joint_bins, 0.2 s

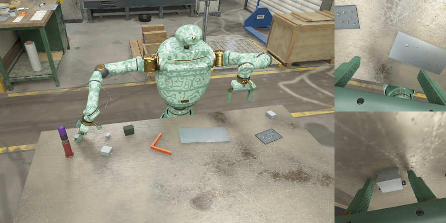R joints 106 90 -122 81 -140 73 -101, 365 -733 18, -3 -50 -87, 100 -5 0, 65. L joints 121 44 -90 99 150 -126 101, 512 216 279, 0 0 -100, 0 -100 0, 110. Torso joints 230. Base. Camera 1629 -432 1090, -79 16 -59, 19 98 1

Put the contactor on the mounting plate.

128 127 128 127 129 128 127 58 128 128 128 128 128 128 128 255 128 128 128 128
